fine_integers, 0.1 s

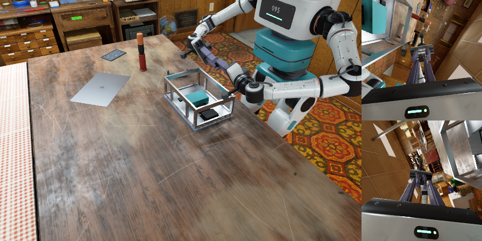R 466 36 1010, 10 99 4, -52 9 -85, 40. L 457 59 1018, -11 -99 -5, 51 -10 86, 14. Base. Camera 1038 854 1522, -34 -68 -65, -90 44 0
46551,3563,101036,-14626,4932,3554,3995,45701,5911,101798,16061,3509,-4973,1444,0,0,0

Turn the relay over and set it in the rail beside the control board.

46561,3551,101055,-14627,4932,3534,0,45700,5911,101802,16060,3509,-4974,40,24,0,0
